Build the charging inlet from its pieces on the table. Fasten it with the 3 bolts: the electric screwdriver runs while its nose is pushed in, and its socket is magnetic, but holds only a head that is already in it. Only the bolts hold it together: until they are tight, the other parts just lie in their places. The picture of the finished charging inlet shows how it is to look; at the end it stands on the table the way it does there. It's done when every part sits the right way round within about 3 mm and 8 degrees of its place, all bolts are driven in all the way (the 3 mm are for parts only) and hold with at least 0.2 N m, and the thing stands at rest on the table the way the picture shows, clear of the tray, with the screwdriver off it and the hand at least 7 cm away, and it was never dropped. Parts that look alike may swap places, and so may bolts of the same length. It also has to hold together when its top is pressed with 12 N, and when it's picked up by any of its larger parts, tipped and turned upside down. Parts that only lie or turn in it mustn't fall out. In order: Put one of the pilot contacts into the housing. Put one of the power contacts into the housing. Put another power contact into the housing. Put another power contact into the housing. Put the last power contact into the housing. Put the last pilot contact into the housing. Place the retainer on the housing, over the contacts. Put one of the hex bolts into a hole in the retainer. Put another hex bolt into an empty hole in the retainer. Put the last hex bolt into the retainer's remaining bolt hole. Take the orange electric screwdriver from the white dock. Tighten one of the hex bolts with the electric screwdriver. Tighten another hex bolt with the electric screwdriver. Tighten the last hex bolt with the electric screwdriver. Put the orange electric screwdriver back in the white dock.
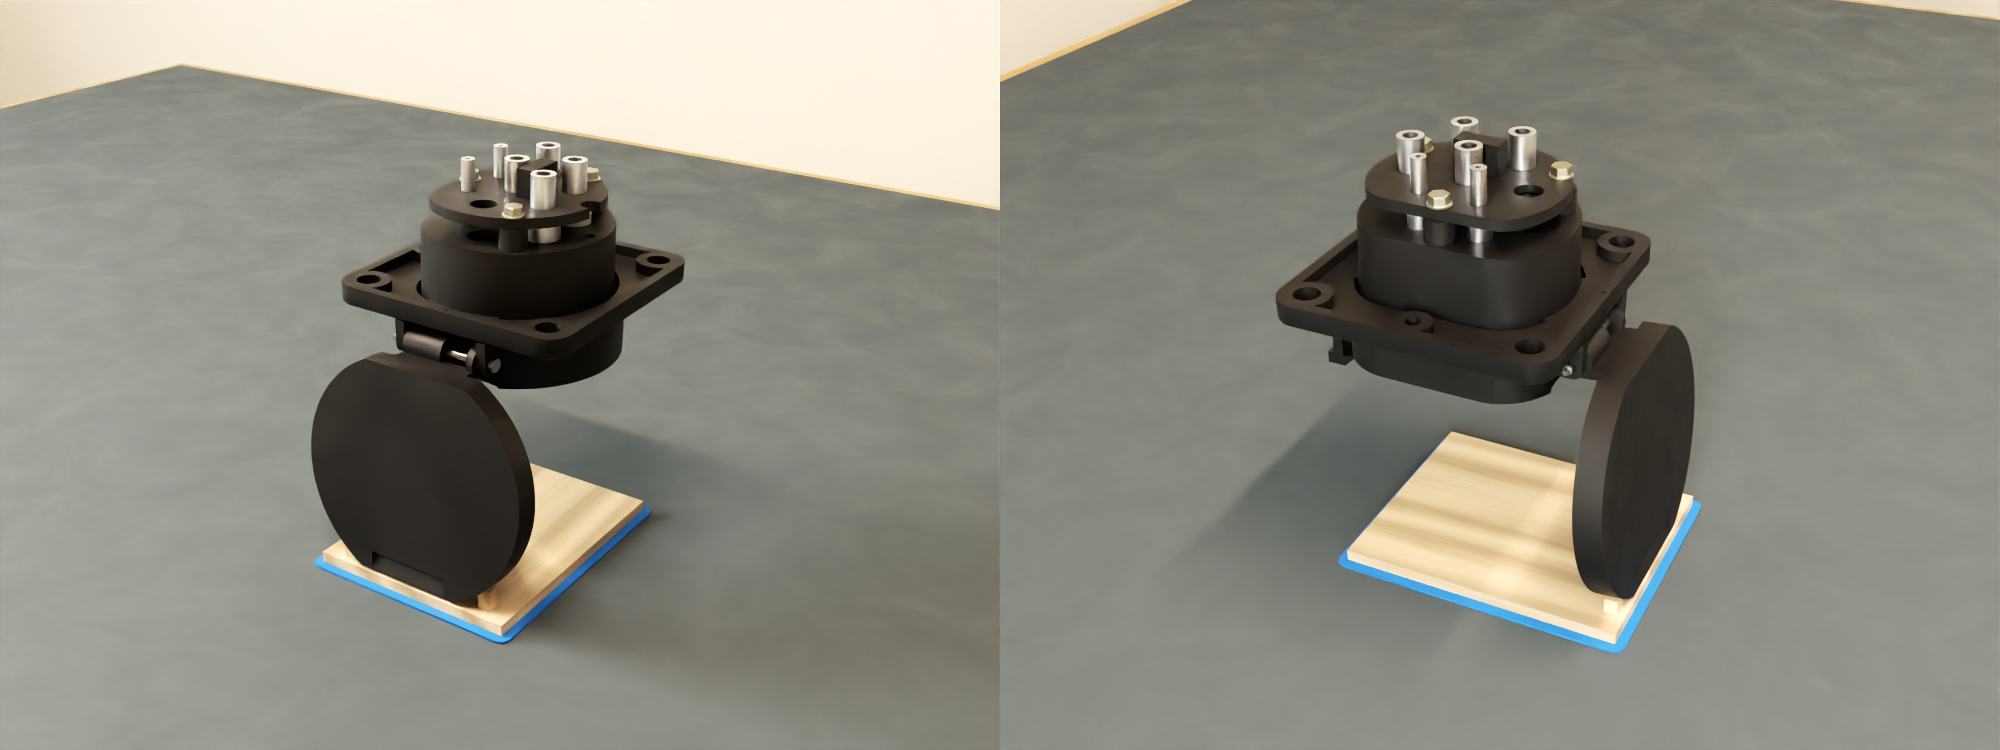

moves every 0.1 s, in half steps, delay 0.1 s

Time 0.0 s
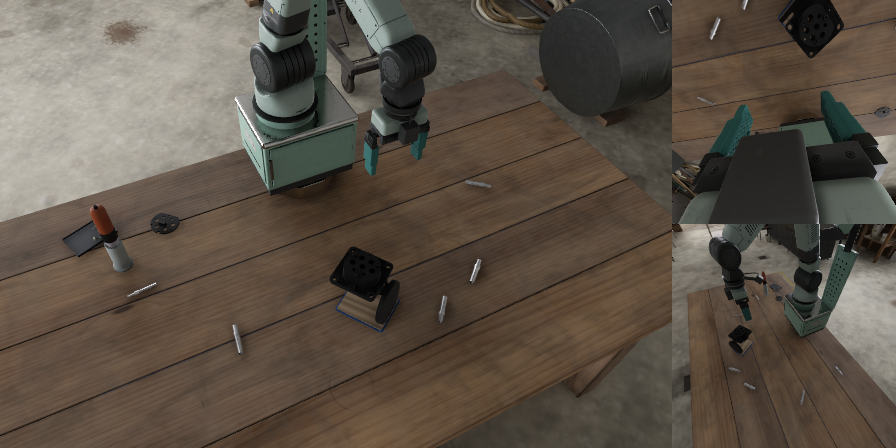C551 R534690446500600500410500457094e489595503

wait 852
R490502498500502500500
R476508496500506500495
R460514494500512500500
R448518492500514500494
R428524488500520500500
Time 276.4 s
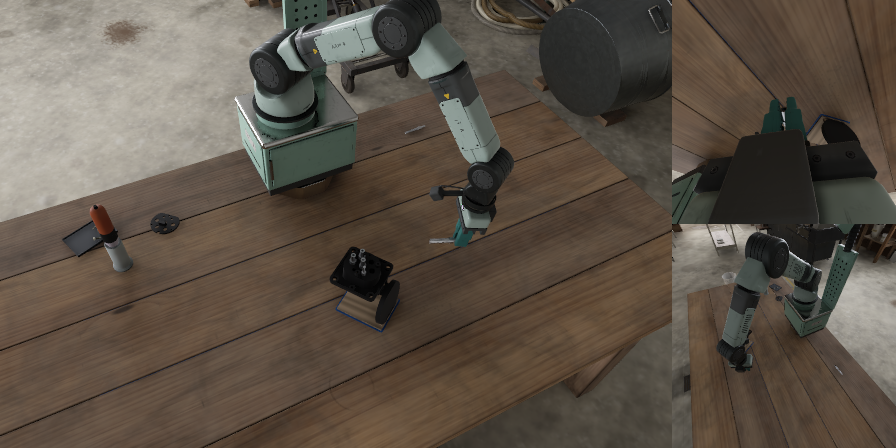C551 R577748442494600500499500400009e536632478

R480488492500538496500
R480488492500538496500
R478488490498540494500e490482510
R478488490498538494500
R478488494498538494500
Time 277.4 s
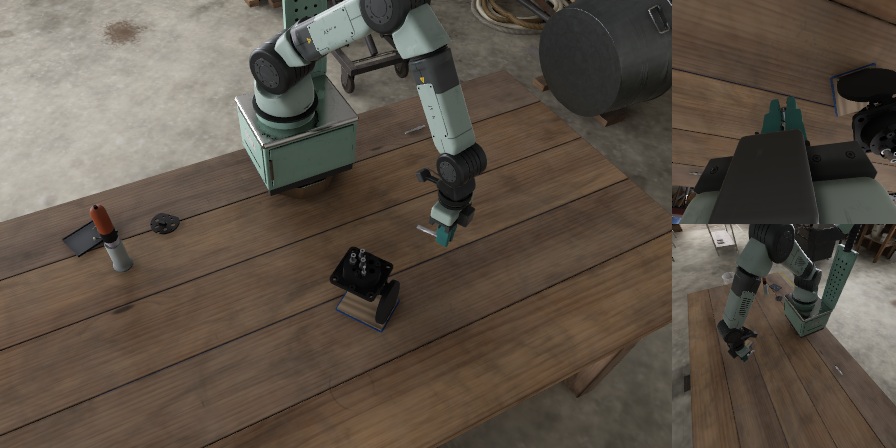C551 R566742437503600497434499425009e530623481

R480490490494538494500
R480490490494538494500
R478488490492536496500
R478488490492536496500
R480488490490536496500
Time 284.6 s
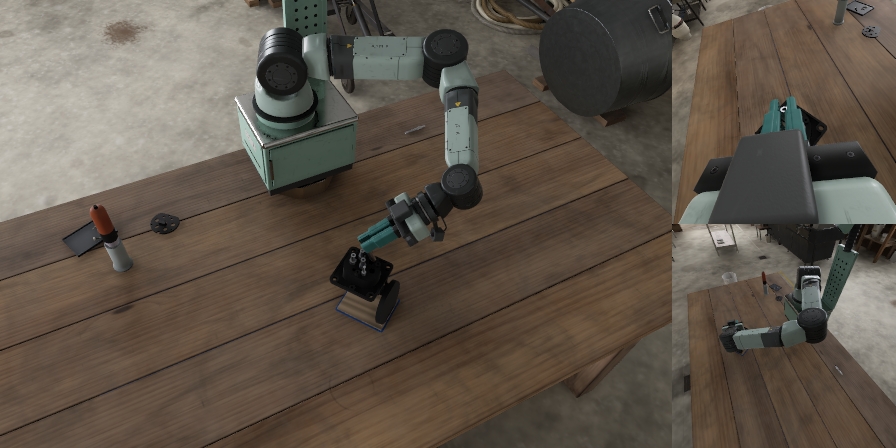C551 R519725420416548473469500595009e566676515

R504504502496500508500
R506506504494500512500
R506506504496500510500
R504506502498500506500
R500506500
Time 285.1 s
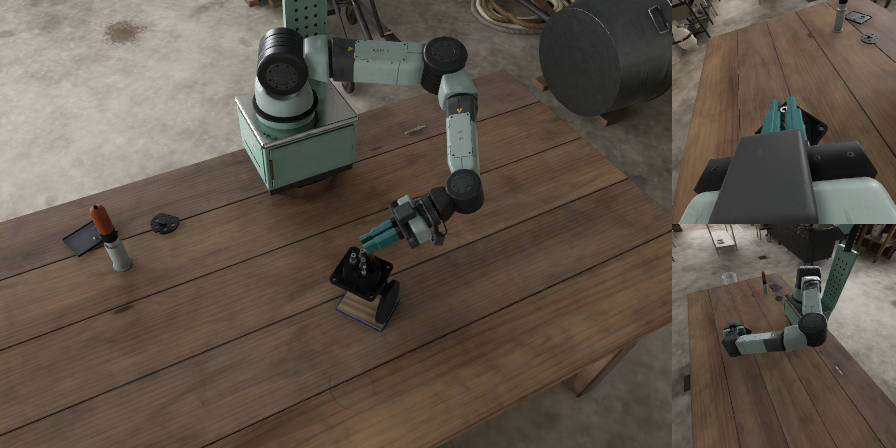C551 R520726421413541472469500595009e566681516

R496504498
R494502498
R494502498
R496502498498500504500
R500502500496500510500
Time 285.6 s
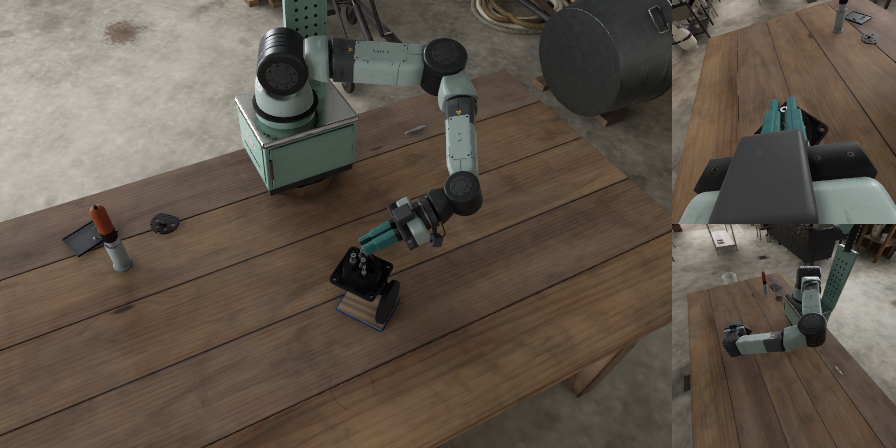C551 R519727421413541472469500595009e566682516

R504502502494500514500
R508502504494500514500
R510502504494500514500
R508502504496500516500
R508502504496500514500
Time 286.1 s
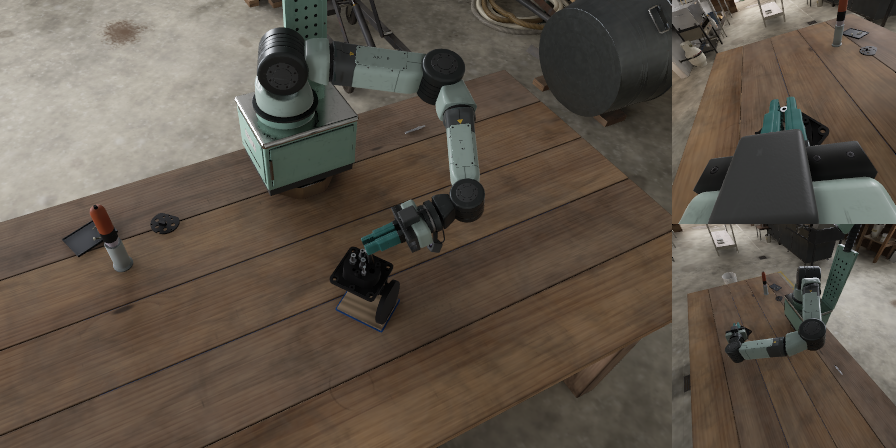C551 R521728421409528470469501595009e566690517

R508502504496500514500
R508502502496500514500
R508504502496500514500
R508506502496500514500
R508506502496500512500
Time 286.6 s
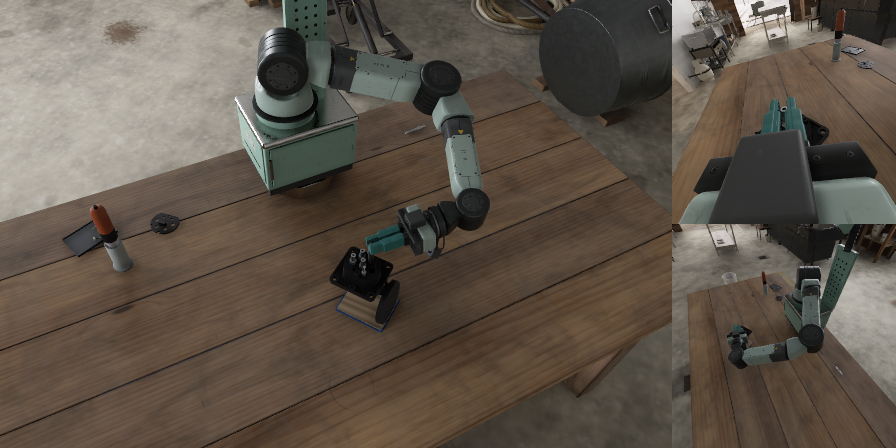C551 R523728422406515469469501595009e565698518

R506508502496500508500
R502510500
R500512500500500500500
R500512500
R500512500
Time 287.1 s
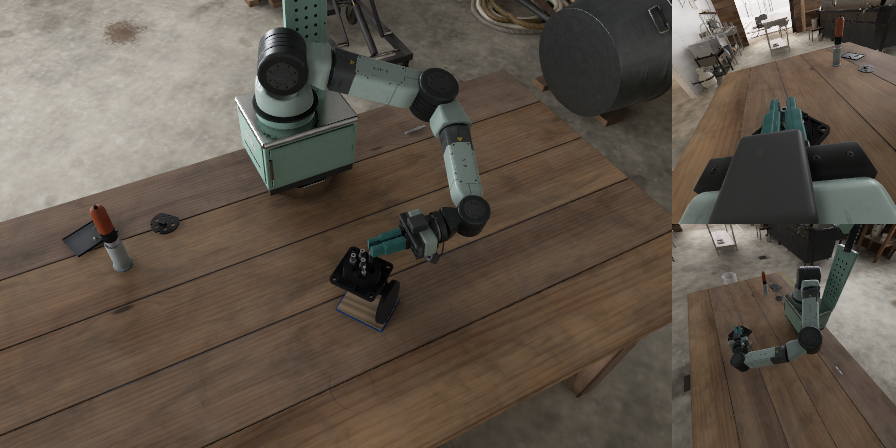C551 R524731422405510469469501595009e564703518

R500512500
R500512500
R500512500
R500512500
R500512500
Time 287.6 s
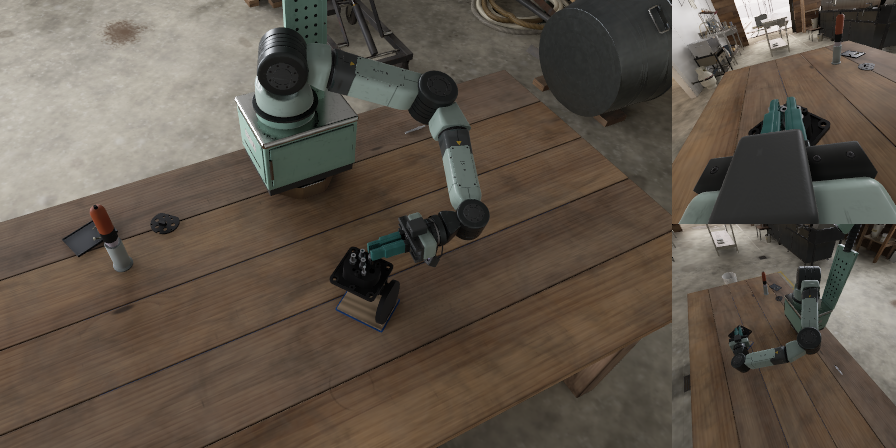C551 R524734422405510469469501595009e564704517

R500512500
R500514498
R500514498
R500510500
R500504500
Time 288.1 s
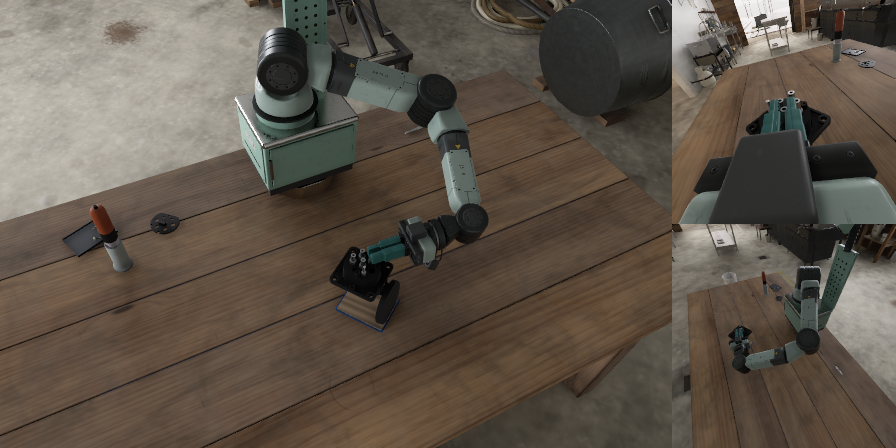C551 R524737422405510469469500595009e563706517

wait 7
R500502500500500498514
R500502500500500498505
hold
R500500500500500500500
hold
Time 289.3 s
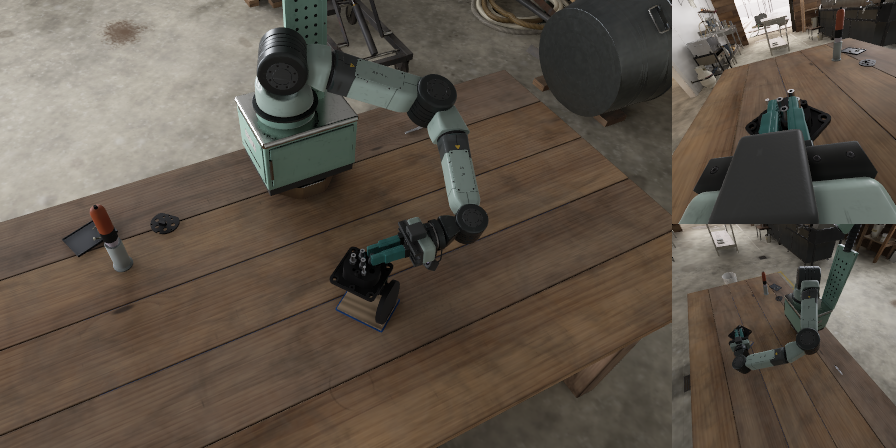C551 R524737422405510469469501595014e563706517

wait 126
R502492500
R504482500
R508464500502500496500
R512446504504500490500e510458512
R520444518506494484500
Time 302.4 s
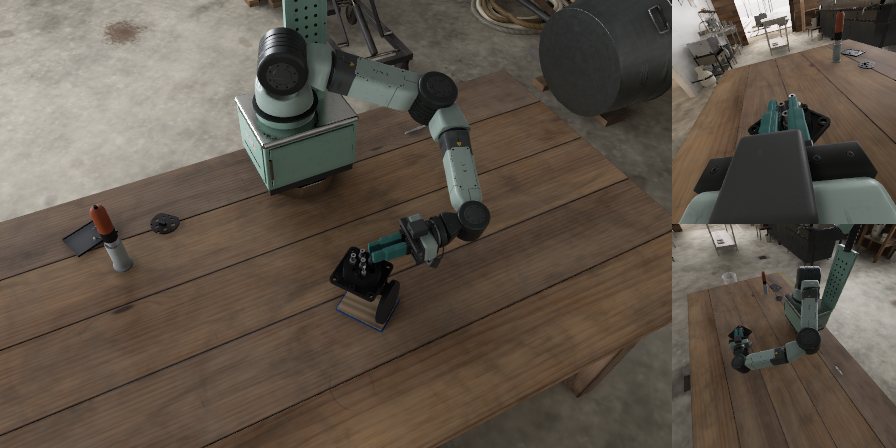C551 R525734422405511469469501595014e564704517

R526456536508484478500
R532478550510476476500
R534498560510472476504
R534510566510470478500
R534514568512468480500
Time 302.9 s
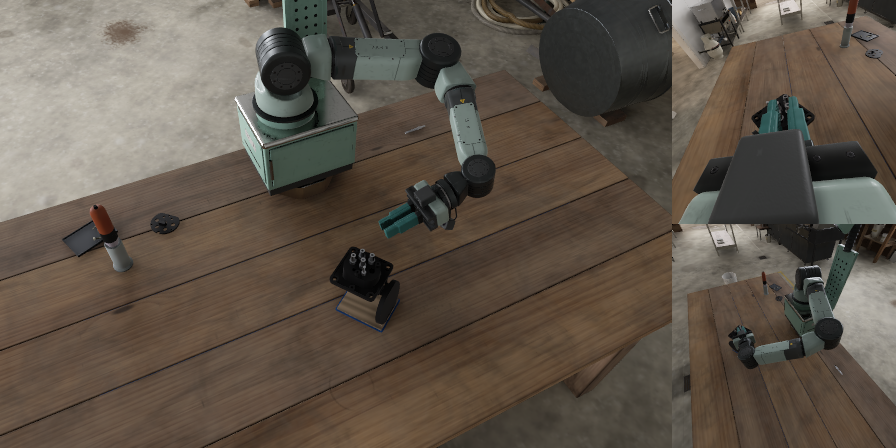C551 R531725432415531457455501589014e565687535

R534516568514468482497
R534516568514470482500
R536516568514470484500
R536514568516468484500
R536512570516468484500
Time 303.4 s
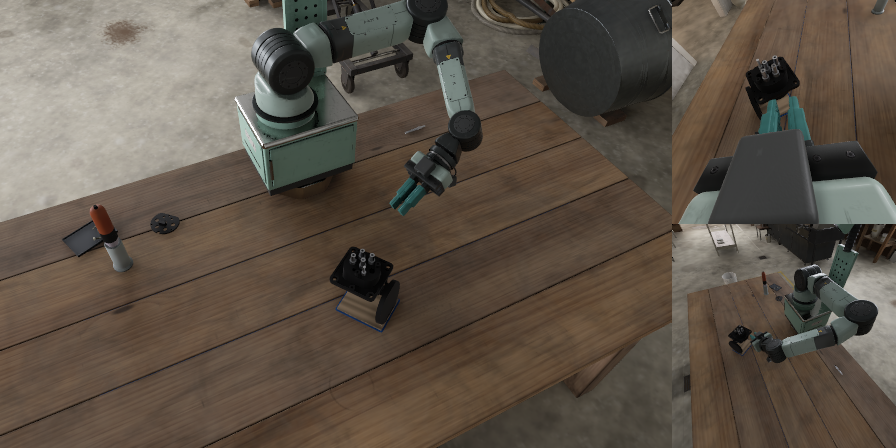C551 R539728448434548442434501575015e558672559

R534514568516470486500
R524510550512478492500e466440528
R510504522506490496504e484446496
Re496452478
Re500458472
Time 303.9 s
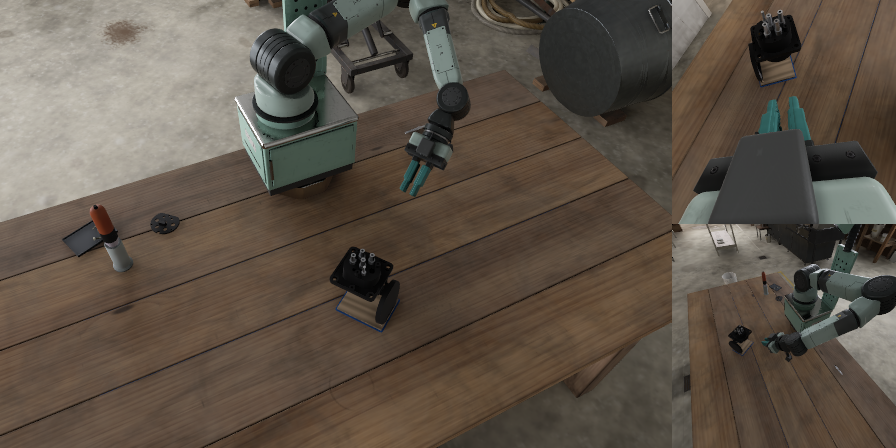C551 R547732464456562435417500556015e548656569

R508502518506492498500
R522506546512478494500
R532506566518470490500
R532508574520468490500
R532508574520466492503e448434510
